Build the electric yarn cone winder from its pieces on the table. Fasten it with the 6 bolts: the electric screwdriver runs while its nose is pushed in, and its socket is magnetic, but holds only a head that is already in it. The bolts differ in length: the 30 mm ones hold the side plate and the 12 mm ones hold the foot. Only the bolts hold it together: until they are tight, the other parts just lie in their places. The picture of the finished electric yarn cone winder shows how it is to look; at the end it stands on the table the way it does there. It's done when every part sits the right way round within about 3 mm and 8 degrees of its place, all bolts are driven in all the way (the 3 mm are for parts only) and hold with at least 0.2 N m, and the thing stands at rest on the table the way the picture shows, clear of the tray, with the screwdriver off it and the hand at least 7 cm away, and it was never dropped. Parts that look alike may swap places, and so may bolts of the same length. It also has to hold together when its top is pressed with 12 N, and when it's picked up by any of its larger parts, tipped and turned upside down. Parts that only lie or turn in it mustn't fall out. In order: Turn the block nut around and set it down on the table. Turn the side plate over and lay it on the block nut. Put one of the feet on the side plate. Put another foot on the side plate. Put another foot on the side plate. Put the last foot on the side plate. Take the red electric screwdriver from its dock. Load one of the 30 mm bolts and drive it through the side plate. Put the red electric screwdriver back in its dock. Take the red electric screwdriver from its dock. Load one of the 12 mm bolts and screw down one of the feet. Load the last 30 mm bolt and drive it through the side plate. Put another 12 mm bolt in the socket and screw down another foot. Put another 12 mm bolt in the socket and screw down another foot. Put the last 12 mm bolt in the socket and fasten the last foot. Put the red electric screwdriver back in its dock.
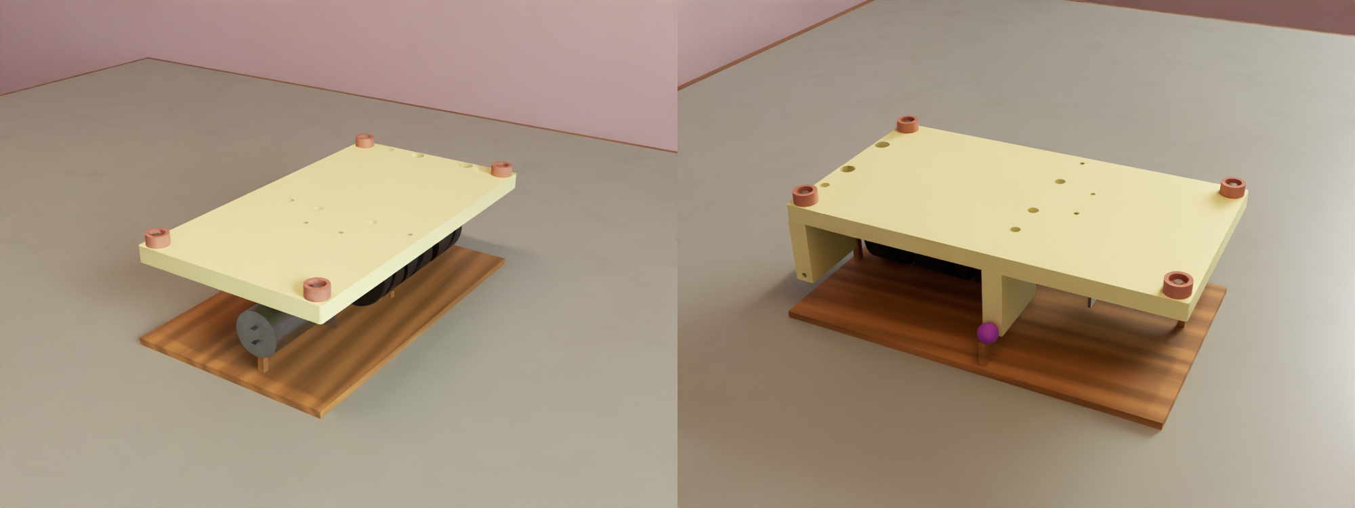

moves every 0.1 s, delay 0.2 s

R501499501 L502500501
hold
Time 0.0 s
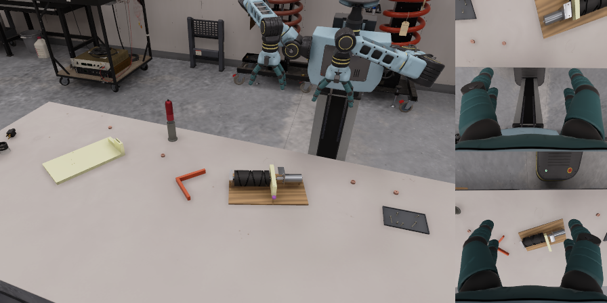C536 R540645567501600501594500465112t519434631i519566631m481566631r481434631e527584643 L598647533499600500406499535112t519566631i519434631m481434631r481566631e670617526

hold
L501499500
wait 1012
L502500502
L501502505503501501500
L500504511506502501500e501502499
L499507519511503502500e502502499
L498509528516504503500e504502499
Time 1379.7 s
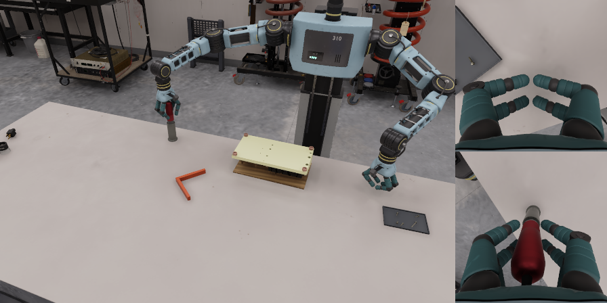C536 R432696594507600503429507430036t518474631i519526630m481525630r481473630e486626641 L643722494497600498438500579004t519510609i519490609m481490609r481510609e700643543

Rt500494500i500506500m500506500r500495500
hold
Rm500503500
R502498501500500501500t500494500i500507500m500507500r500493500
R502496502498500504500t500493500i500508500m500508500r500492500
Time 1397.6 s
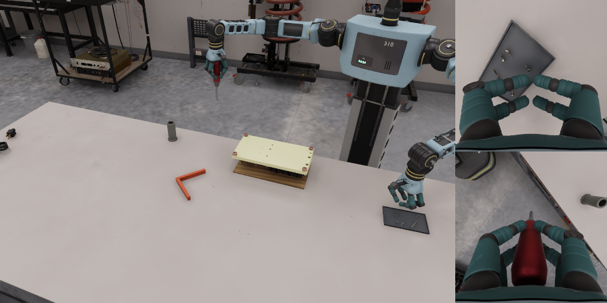C536 R493662630500600500410500456010t518486629i519511628m481510628r481488628e560618665 L661722469496600499467499594004t519510609i519490609m481490609r481510609e729643497

Ri501488494m501491496r501513494
Ri501488494m501490496r501513494
Ri501488494m501490496r501513494
Ri501488494m501490496r501513494
Ri501488494m501490495r501513494
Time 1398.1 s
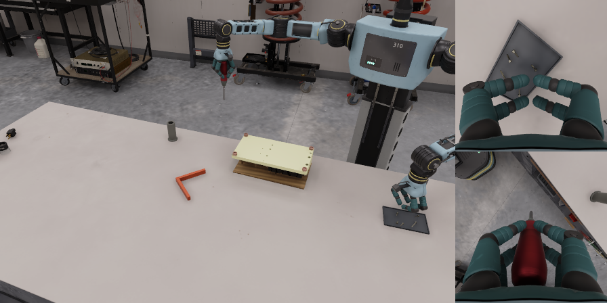C536 R494665632501600500409501458009t518486629i519511628m481510628r481488628e564618665 L659722468497600499469500595004t519510609i519490609m481490609r481510609e730643494

Ri501488494m501490495r501513494
Ri501488494m501490495r501513494
Ri501488494m501491496r501513494
Ri501488494m501491496r501513494
Ri501488494m501491496r501513494
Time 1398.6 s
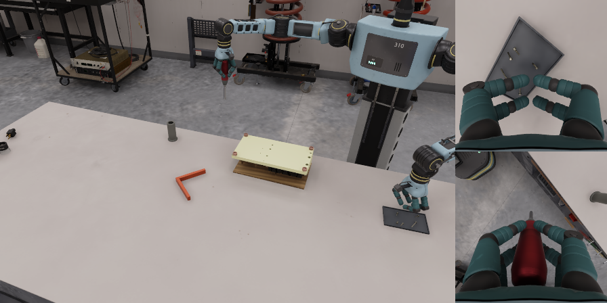C536 R495664632501600500409501458009t518486629i519511628m481510628r481488628e564618665 L660722468497600499469500595004t519510609i519490609m481490609r481510609e730643494

Ri501488494m501491496r501513494
Ri501488494m501491496r501513494
Ri501488494m501491496r501513494
Ri501488494m501491496r501513494
Ri501488494m501491496r501513494
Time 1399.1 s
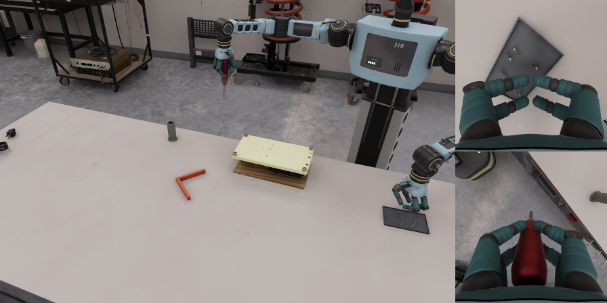C536 R496664632501600500409501458009t518486629i519511628m481510628r481488628e564618665 L660722468497600499469500595004t519510609i519490609m481490609r481510609e730643494

Ri501488494m501491495r501513493
Ri501488494m501491495r501513493
Ri501488494m501490496r501513494
Ri501488494m501490496r501513494
Ri501488494m501491496r501513494
Ri501488494m501490495r501513494
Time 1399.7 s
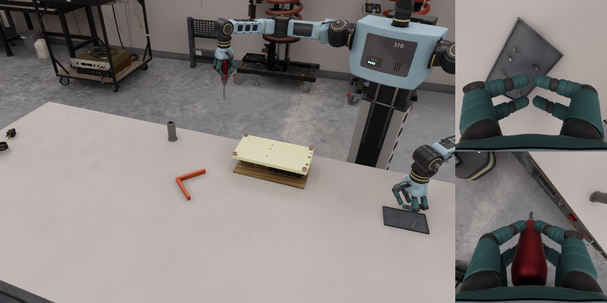C536 R496664632501600500409501458009t518486629i519511628m481510628r481488628e564618665 L660722468497600499469500595004t519510609i519490609m481490609r481510609e730643494

Ri501488494m501490495r501513494
Ri501488494m501490496r501513494
Ri501488494m501491496r501513494
Ri501488494m501491496r501513494 L502500500
Ri501488494m501490496r501513494 L512503496
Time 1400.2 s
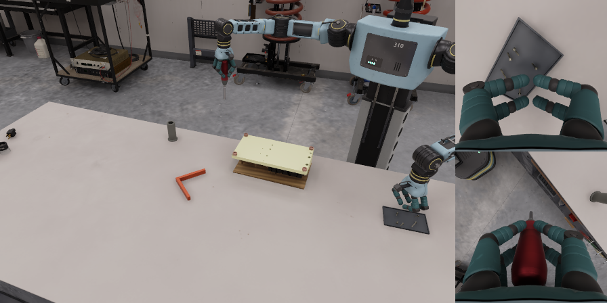C536 R496664632501600500409501458009t518486629i519511628m481510628r481488628e564618665 L660722468497600499469500595004t519510609i519490609m481490609r481510609e730643494

Ri501488494m501490496r501513494 L526508490500500501500
Ri501488494m501490496r501513494 L529516489
Ri501488494m501490495r501513494 L522523491
Ri501488494m501490495r501513494 L512521495
Ri501488494m501490495r501513494
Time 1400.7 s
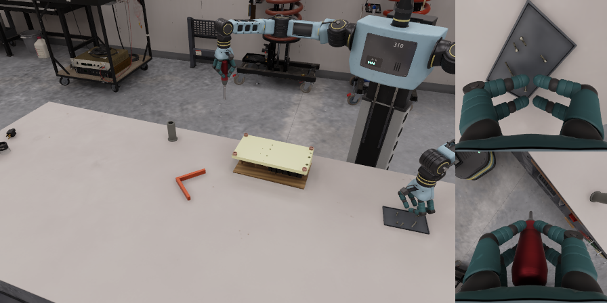C536 R496664632501600500409501458009t518486629i519511628m481510628r481488628e564618665 L667726465496600499469499595004t519510609i519490609m481490609r481510609e734643495

Ri501488494m501491496r501513494 L502506499
Ri501488494m501491496r501513494
Ri501488494m501491496r501513494
Ri501488494m501491496r501513494
Ri501488494m501491496r501513494
Ri501488494m501491496r501513494
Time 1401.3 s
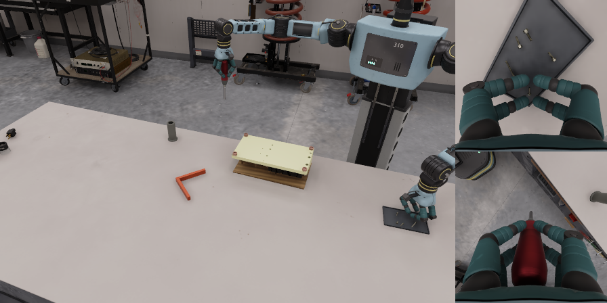C536 R496664632501600500409501458009t518486629i519511628m481510628r481488628e564618665 L668730464496600499469500595004t519510609i519490609m481490609r481510609e733644496

Ri501488494m501491496r501513494
Ri501488494m501491495r501513494
Ri501488494m501491495r501513494
Ri501488494m501491495r501513494
Ri501488494m501491496r501513494
Ri501488494m501491496r501513494
Ri501488494m501491496r501513494
Ri501488494m501491496r501513494
Ri501488494m501491496r501513494
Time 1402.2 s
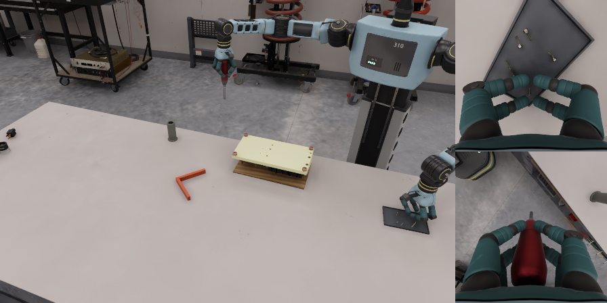C536 R496664632501600500409501458009t519486629i519511628m481510627r481488628e564618665 L668730464496600499469500595004t519510609i519490609m481490609r481510609e733644496

Ri501488494m501491496r501513494
Ri501488494m501491496r501513494
Ri501488494m501491496r501513494
Ri501488494m501491496r501513494
Ri501488494m501491496r501513494
Ri501488494m501491496r501513494
Ri501488494m501491496r501513494
Ri501488494m501491496r501513494
Ri501488494m501491496r501513494
Ri501488494m501491496r501513494
Ri501488494m501491496r501513494
Ri501488494m501491496r501513494
Ri501488494m501491496r501513494
Ri501488494m501491496r501513494
Ri501488494m501491496r501513494
Ri501488494m501491496r501513494
Ri501488494m501491496r501513494
Rt500506498i501488494m501491496r501513494
Ri501488494m501491496r501513494
Ri501488494m501491496r501513494
Ri501488494m501491496r501513494
Ri501488494m501491496r501513494
Ri501488494m501491496r501513494
Ri501488494m501491496r501513494
Ri501488494m501491496r501513494
Ri501488494m501491496r501513494
Ri501488494m501491496r501513494
Ri501488494m501491497r501513494
Ri501488494m501491497r501513494
Ri501488494m501491496r501513494
Ri501488494m501491496r501513494
Ri501488494m501491496r501513494
Ri501488494m501491496r501513494
Ri501488494m501491496r501513494
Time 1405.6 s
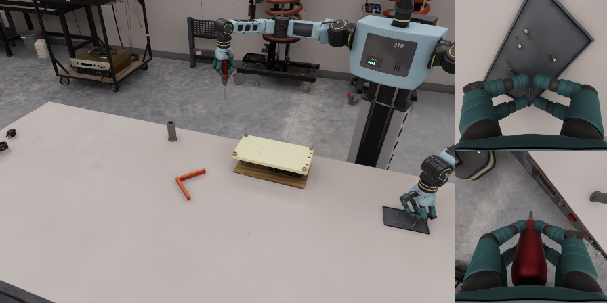C536 R496664632501600500409501458009t519486629i519511628m481510628r481488628e564618665 L668730464496600499469500595004t519510609i519490609m481490609r481510609e733644496

Ri501488494m501491496r501513494
Ri501488494m501491496r501513494
Ri501488494m501491496r501513494
Ri501488494m501491496r501513494
Ri501488494m501491496r501513494
Ri501488494m501491496r501513494
Ri501488494m501491496r501513494
Ri501488494m501491496r501513494
Ri501488494m501491496r501513494
Ri501488494m501491496r501513494
Ri501488494m501491496r501513494
Ri501488494m501491496r501513494
Ri501488494m501491496r501513494
Ri501488494m501491496r501513494
Ri501488494m501491496r501513494
Ri501488494m501491496r501513494
Ri501488494m501491496r501513494
Ri501488494m501491496r501513494
Ri501488494m501491496r501513494
Ri501488494m501491496r501513494
Ri501488494m501491496r501513494
Ri501488494m501491496r501513494
Ri501488494m501491496r501513494
Ri501488494m501491496r501513494
Ri501488494m501491496r501513494
Ri501488494m501491496r501513494
Ri501488494m501491496r501513494 L499504498500502500500
Ri501488494m501491496r501513494 L497510496500503500500
Ri501488494m501491496r501513494 L497513496500504500500
Ri501488494m501491496r501513494 L499514498
Ri501488494m501491496r501513494 L501510499
Ri501488494m501491496r501513494
Ri501488494m501491496r501513494
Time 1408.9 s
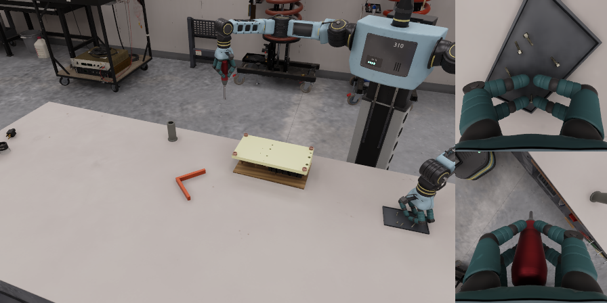C536 R496664632501600500409501458009t519486629i519511628m481510628r481488628e564618665 L667734463497600500472499596004t519510609i519490609m481490609r481510609e730646496

Ri501488494m501491496r501513494
Ri501488494m501491496r501513494
Ri501488494m501491496r501513494 Lm500500501r500501501
Ri501488494m501491496r501513494
Ri501488494m501491496r501513494 Lm500499502r500501502
Ri501488494m501491496r501513494
Ri501488494m501491496r501513494
Ri501488494m501491496r501513494 Lm500499502
Ri501488494m501491496r501513494 Lr500502502
Ri501488494m501491496r501513494
Ri501488494m501491496r501513494 Lm500498502
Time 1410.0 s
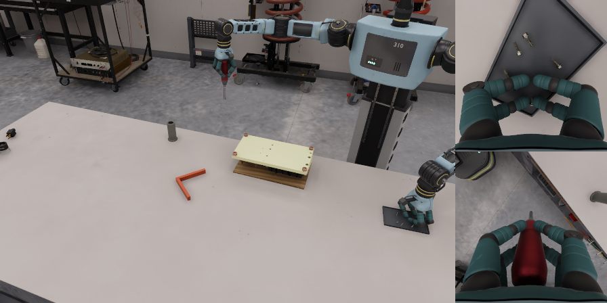C536 R496664632501600500409501458009t519486629i519511628m481510628r481488628e564618665 L667734463497600499473500596004t519510609i519490609m481490609r481510609e730647496

Ri501488494m501491496r501513494
Ri501488494m501491496r501513494
Ri501488494m501491496r501513494 Lm500498503r500502503
Ri501488494m502491496r501513494
Ri501488494m502491496r501513494
Ri502488494m502491496r502513494
Ri502488494m502491496r502513494 Lm500497503
Ri502488494m502491496r502513494
Ri502488494m502491496r502513494
Ri502488494m502491496r502513494 Lr500503502
Ri502488494m502491496r502513494
Ri502488494m502491496r502513494
Ri502488494m502491496r502513494 Lr500503503
Ri502488494m502491495r502513494 Lm500496503
Ri502488494m502491495r502513494
Ri502488494m502491496r502513494
Ri502488494m502491496r502513494
Ri502488494m502491496r502513494
Ri502488494m502491496r502513494 Lr500504503
Ri502488494m502491496r502513494
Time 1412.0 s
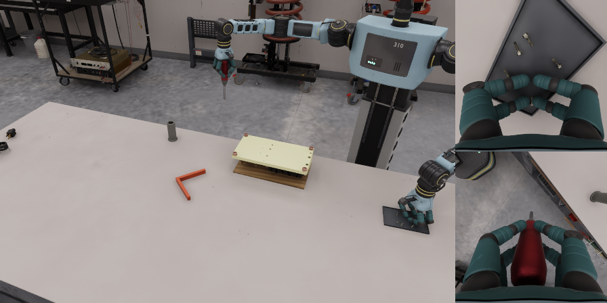C536 R496664632501600500409501458009t519486629i519511628m481510628r481488628e564618665 L667734463497600499473500596004t519510609i519490609m481489609r481510609e730647496

Ri502488494m502491496r502513494 Lm500496503
Ri502488494m502491496r502513494
Ri502488494m502491496r502513494 Lm500495503
Ri502487494m502491496r502513494
Ri502487494m502491496r502513494
Ri502488494m502491496r502513494
Ri502488494m502491496r502513494
Ri502488494m502491496r502513494
Ri502487494m502491496r502513494
Ri502487494m502491496r502513494 Lm500497503
Ri502487494m502491496r502513494
Ri502487494m502491496r502513494
Ri502487494m502491496r502513494
Ri502487494m502491496r502513494
Ri502487494m502491496r502513494
Ri502487494m502491496r502513494
Ri502487494m502491496r502513494
Ri502487494m502491496r502513494
Ri502487494m502491496r502513494
Ri502487494m502491496r502513494
Ri502487494m502491496r502513494
Ri502487494m502491496r502513494 Lm500498502
Ri502487494m502491496r502513494
Ri502487494m502491496r502513494
Ri502487494m502491496r502513494
Ri502487494m502491496r502513494
Ri502487494m502491496r502513494
Ri502487494m502491496r502513494
Ri502487494m502491496r502513494
Ri502487494m502491496r502513494
Ri502487494m502491496r502513494
Ri502487494m502491496r502513494
Ri502487494m502491496r502513494
Ri502487494m502491496r502513494
Ri502487494m502491496r502513494 L501501500
Rt499506498i502487494m502491496r502513494 L501499500m500499502
Ri502487494m502491496r502513494 L501498500
Ri502487494m502491496r502513494 L501497501m500499502
Ri502487494m502491496r502513494 L501497501
Ri502487494m502491496r502513494 Lm500501500r500501501
Ri502487494m502491497r502513494 L501499501m500501498r500499499
Ri502487494m502491497r502513494 L502501501r500498498
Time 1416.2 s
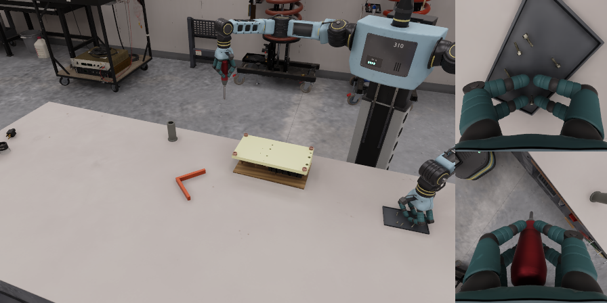C536 R496664632501600500409501458009t518486629i519511628m481510628r481488628e564618665 L667734463497600499473500596004t519510609i519490609m481488611r481513612e731646496

Ri502487494m502491496r502513494 L502503501r500497497
Ri502487494m502491496r502513494 L501504501r500498498
Ri502487494m502491496r502513494 L501504501
Ri502487494m502491496r502513494 L501503500
Ri502487494m502491496r502513494
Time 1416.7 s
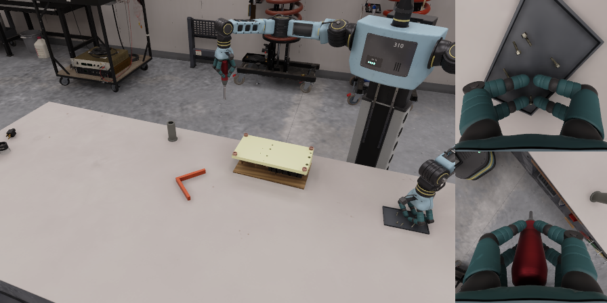C536 R496664632501600500409501458009t518486629i519511628m481510628r481488628e564618665 L667734464496600499473500596004t519510609i519490609m481490609r481511609e730647496

Ri502487494m502491496r502513494
Ri502487494m502491496r502513494 Lm500500501r500500501
Ri502487494m502491496r502513494
Ri502487494m502491496r502513494
Ri502487494m502491496r502513494 Lm500499502r500500502
Ri502487494m502491496r502513494
Ri502487494m502491496r502513494
Ri502487494m502491496r502513494 Lm500499502r500501502
Ri502487494m502491496r502513494
Ri502487494m502491496r502513494 Lm500499502
Ri502487494m502491496r502513494
Ri502487494m502491496r502513494 Lr500502502
Ri502487494m502491496r502513494
Ri502487494m502491496r502513494
Ri502487494m502491496r502513494 Lm500498502
Ri502487494m502491496r502513494
Ri502487494m502491496r502513494
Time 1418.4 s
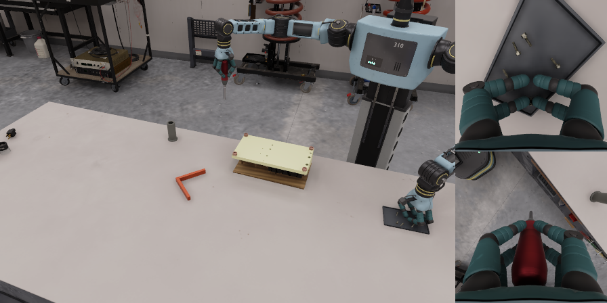C536 R496664632501600500409501458009t518486629i519511628m481510628r481488628e564618665 L667734463497600499473500596004t519510609i519490609m481490609r481510609e730647496

Ri502487494m502491496r502513494
Ri502487494m502491496r502513494 Lm500498503r500503503
Ri502487494m502491496r502513494
Ri502487494m502491496r502513494
Ri502487494m502491496r502513494 Lm500497503
Ri502487494m502491496r502513494
Ri502487494m502491496r502513494
Ri502487494m502491496r502513494
Ri502487494m502491496r502513494
Ri502487494m502491496r502513494
Ri502487494m502491495r502513494 Lm500496502
Ri502487494m502491495r502513494
Ri502487494m502491496r502513494
Ri502488494m502491496r502513494 Lm500496503r500504503
Ri502488494m502491496r502513494
Ri502487494m502491496r502512494
Ri502487494m502491496r502512494 Lm500497503
Ri502487494m502491496r502513494
Ri502487494m502491496r502513494
Ri502487494m502491496r502513494
Ri502487494m502491496r502512494
Ri502487494m502491496r502512494
Ri502487494m502491496r502513494
Ri502487494m502491496r502513494
Ri502487494m502491496r502513494
Ri502487494m502491496r502512494 Lr500504503
Ri502487494m502491496r502512494
Ri502487494m502491496r502512494
Ri502487494m502491496r502513494 Lm500498503
Ri502487494m502491496r502513494
Ri502487494m502491496r502512494
Ri502487494m502491496r502512494
Ri502487494m502491496r502512494
Ri502487494m502491496r502513494
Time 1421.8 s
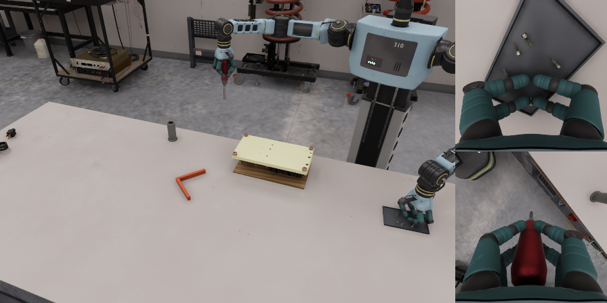C536 R496664632501600500409501458009t518486629i519511628m481510628r481488628e564618665 L667734463497600499473500596004t519510609i519490609m481490609r481511609e730647496

Ri502487494m502491496r502513494
Ri502487494m502491496r502512494
Ri502487494m502491496r502512494
Ri502487494m502491496r502512494
Ri502487494m502491496r502512494
Ri502487494m502491496r502512494
Ri502487494m502491496r502512494
Ri502487494m502491496r502512494
Ri502487494m502491496r502512494 Lm500497502
Ri502487494m502491496r502512494
Ri502487494m502491496r502512494
Ri502487494m502491496r502512494
Ri502487494m502491496r502512494
Ri502487494m502491496r502512494
Ri502487494m502491496r502512494
Ri502487494m502491496r502512494
Ri502487494m502491496r502512494
Ri502487494m502491496r502512494
Ri502487494m502491496r502512494
Ri502487494m502491496r502512494
Ri502487494m502491496r502512494
Ri502487494m502491496r502512494
Ri502487494m502491496r502512494
Ri502487494m502491496r502512494 Lr500503502
Ri502487494m502491496r502512494
Ri502487494m502491496r502512494
Ri502487494m502491496r502512494
Ri502487494m502491496r502512494 Lr500503503
Ri502487494m502491496r502512494
Ri502487494m502491496r502512494
Ri502487494m502491496r502512494 Lm500498503
Ri502487494m502491496r502512494
Ri502487494m502491496r502512494
Ri502487494m502491496r502512494
Ri502487494m502491496r502512494
Ri502487494m502491496r502512494
Ri502487494m502491496r502512494
Ri502487494m502491496r502512494
Ri502487494m502491496r502512494 Lr500502502
Ri502487494m502491496r502512494
Ri502487494m502491496r502512494
Ri502487494m502491496r502512494
Ri502487493m502491496r502512494
Ri502487493m502491496r502512494
Ri502487493m502491496r502512494
Ri502488494m502491496r502512494
Ri502488494m502491496r502512494
Ri502488494m502491496r502512494
Ri502488494m502491496r502512494 Lm500497502
Ri502488494m502491496r502512494
Ri502488494m502491496r502512494 Lr500501502
Ri502488494m502491496r502512494
Ri502488494m502491496r502512494 Lm500498502
Ri502488494m502491496r502512494
Ri502488494m502491496r502512494
Ri502488494m502491496r502512494
Ri502488494m502491496r502512494
Ri502488494m502491496r502512494
Ri502488494m502491496r502512494
Ri502488494m502491496r502512494
Ri502488494m502491496r502512494
Ri502488494m502491496r502513494 Lm500499502
Ri502488494m502491496r502513494
Ri502488494m502491496r502512494 Lr500502502
Ri502488494m502491496r502512494
Ri502488494m502491496r502512494
Ri502488494m502491496r502513494
Ri502488494m502491496r502513494
Ri502488494m502491496r502512494
Ri502488494m502491496r502512494
Ri502488494m502491496r502512494
Ri502488494m502491496r502513494
Ri502488494m502491496r502513494 Lm500499502
Ri502488494m502491496r502513494
Ri502488494m502491496r502512494
Ri502488494m502491496r502512494
Ri502488494m502491496r502513494
Ri502488494m502491496r502513494
Ri502488494m502491496r502513494
Ri502488494m502491496r502512494
Ri502488494m502491496r502512494
Ri502488494m502491496r502513494
Ri502488494m502491496r502513494 Lt500497500i500503500m500503501r500498501
Ri501488494m502491496r502513494 L501503501t500495500i500505500m500505500r500495500
Ri501488494m502491496r502513494 L501504501m500505500
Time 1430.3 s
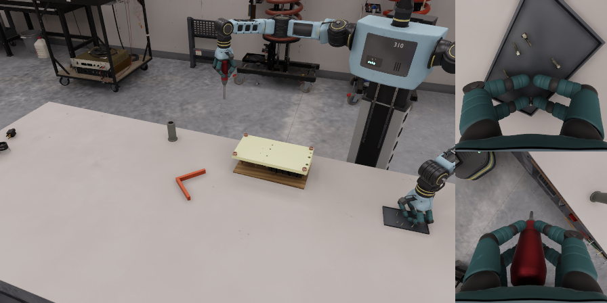C536 R496664632501600500409501458009t518486629i519511628m481510628r481488628e564618665 L667734463497600499473500596003t519510609i519490609m481490609r481510609e730647496

Ri501488494m502491496r501513494 L501505500t500498500i500502500m500502500r500497500
Ri501488494m502491496r501513494 L501505500t500498499i500503498m500502499r500498499
Ri501488494m502491496r501513494 Lt500497498i500504497m500503498r500497498
Ri501488494m502491496r501513494
Ri501488494m502491496r501513494
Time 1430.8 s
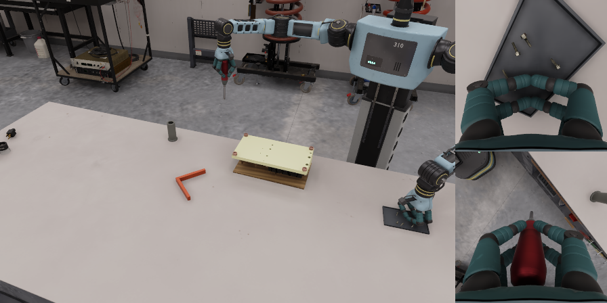C536 R496664632501600500409501458009t518486629i519511628m481510628r481488628e564618665 L667735464496600499473500596000t519506609i519494608m481495607r481505607e730647496

Ri501488494m502491496r501513494 Lt500498499
Ri501488494m501491496r501513494
Ri501488494m501491496r501513494 L502503500
Ri501488494m501491496r501513494 L501502500
Ri501488494m501491496r501513494
Ri501488494m501491496r501513494 L501501500
Ri501488494m501491496r501513494
Ri501488494m501491496r501513494
Ri501488494m501491496r501513494 L502500501
Ri501488494m501491496r501513494
Ri501488494m501491496r501513494 L501499501
Ri501488494m501491496r501513494 L501499500
Ri501488494m501491496r501513494 L501499500i500504498m500503499
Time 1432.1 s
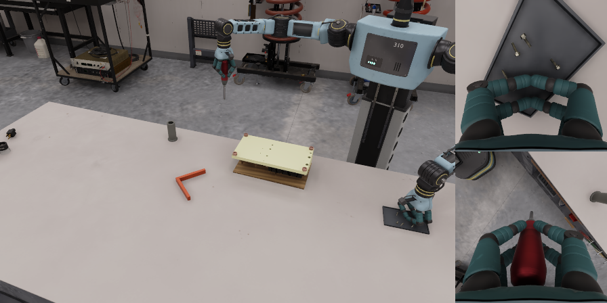C536 R496664632501600500409501458009t518486629i519511628m481510628r481488628e564618665 L667735464497600499473500596000t519506608i519494608m481495607r481505607e730647496

Ri501488494m501491496r501513494 Lt500497498i500505497m500504498r500497498
Ri501488494m501491496r501513494 L502499500r500496498
Ri501488494m501491496r501513494
Ri501488494m501491496r501513494 L501498500
Ri501488494m501491496r501513494
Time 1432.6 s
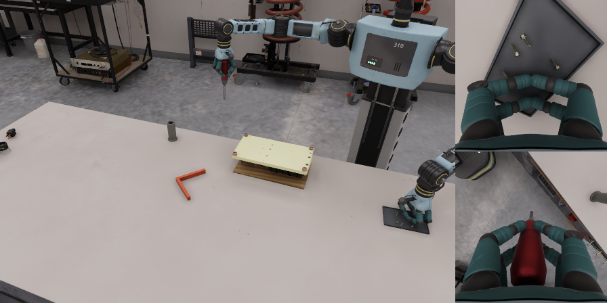C536 R496664632501600500409501458009t518486629i519511628m481510628r481488628e564618665 L667734464496600499473500596000t519506608i519494608m481495608r481505608e730647496

Ri501488494m501491496r501513494 L501498500
Ri501488494m501491496r501513494 L502498500
Ri501488494m501492496r501513494 L502496501
Ri501488494m501492496r501513494
Ri501488494m501491496r501513494
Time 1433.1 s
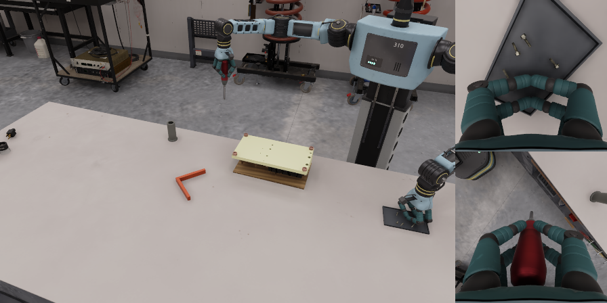C536 R496664632501600500409501458009t518486629i519511628m481510628r481488628e564618665 L667734464496600499473500596000t519506608i519494608m481495608r481505608e731646496

Ri501488494m501491496r501513494
Ri501488494m501492496r501513494
Ri501488494m501492496r501513494
Ri501488494m501492496r501513494 L501500500
Ri501488495m501492497r501513494
Ri501488495m501492497r501513494
Ri501488495m501492497r501513494
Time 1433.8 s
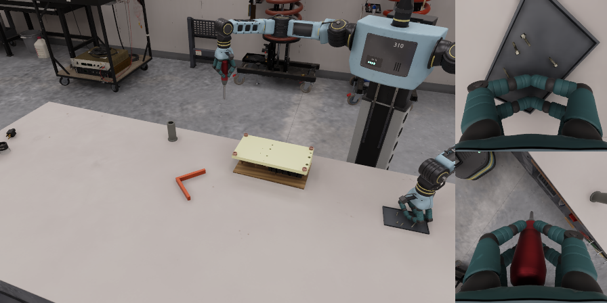C536 R496664632501600500409501458009t518486629i519511628m481510628r481488628e564618665 L667733464496600499473500596000t519506608i519494608m481495608r481505608e731646496

Ri501488494m501491496r501512494
Ri501488494m501491496r501512494
R504499499i501488494m501491496r501512494 L501498500i500505496m500504497r500497497
R512502493498499498500i501488494m501491496r501512494 L502493500t500498499i500504498m500502499r500499499
R522506486495499496500i501488494m501491496r501512494 L502488500500504500500
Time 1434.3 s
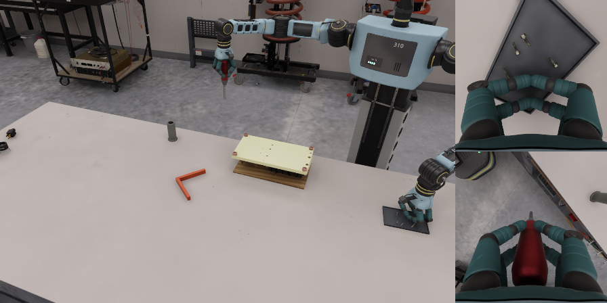C536 R496664632501600500409501458009t518486629i519512628m481511628r481488628e564618665 L666733464496600499473500596000t519506608i519494608m481496608r481505608e731646496

R534511476492498494500i501488494m501491496r501512494 L501487503500514500500
R543515469490497492500i501488494m501491496r501512494 L501490506500525501500
R550517464488496490500i501488494m501491496r501512494 L500494508500534501500m500502498
R553517462487496489500i501488494m501491496r501512494 L500498509500538501500e501495498
R554517462487497489500i501488494m501491496r501512494 L500499510500539501500
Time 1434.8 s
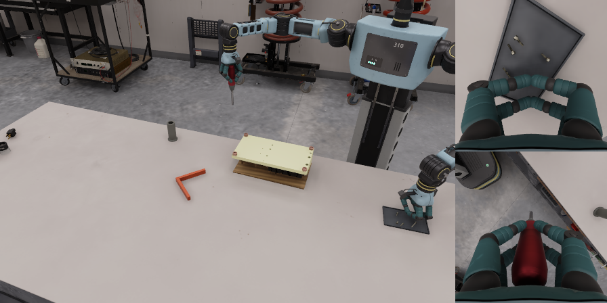C536 R508669623508599491411503455009t518486629i519512628m481511628r481488628e568616671 L667729465496600500494500600000t519506609i519494609m481496608r481505608e733644495

R554518463487497489500i501488494m501491496r501512494 L500500510500539502500
R554519462487497489500i501488494m501491496r501512494 L501500510500539502500
R554519462486496489500i501488494m501491496r501512494 L500500510500539502500
R553518462486496489500i501488494m501491496r501512494 L500500510500539502500
R553518462486497489500i501488494m501491496r501512494 L500500510500539502500
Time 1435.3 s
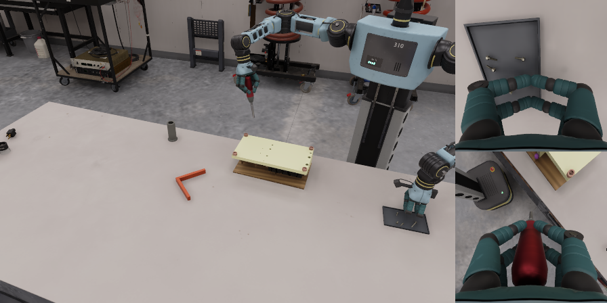C536 R529677607523594475414508450009t518486629i519511628m481510628r481488628e571614675 L666729469495600502547501588000t519506609i519494609m481496608r481505608e734643495

R554517463486497489500i501488494m501491496r501512494 L500500511500539502500
R555517463486497489500i501488494m501491496r501512494 L500500511499539502500
R555517463486497490500i501488494m501491496r501512494 L500500511499539503500
R554518462486497490500i501488494m501491496r501512494 L500500510499539503500
R553520462486497490500i501488494m501491496r501512494 L500499510499539503500e500496498
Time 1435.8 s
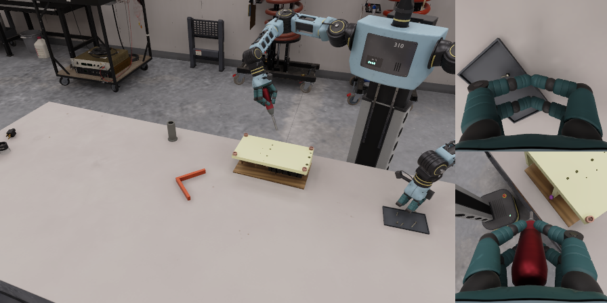C536 R550684592537584460418510444009t518486629i519511628m481510628r481488628e570615675 L666729473494600505586503552000t519506609i519494609m481496608r481505608e735642495

R553522463486497491500i501488494m501491496r501512494 L500499510499539503500
R553522463486498491500i501488494m501491496r501512494 L500499510499539503500
R553521463485498491500i501488494m501491496r501512494 L500500511499539503500
R554519463485498491500i501488494m501491496r501512494 L500500511498539503500
R554517462486498491500i501488494m501491496r501512494 L500499510498538504500
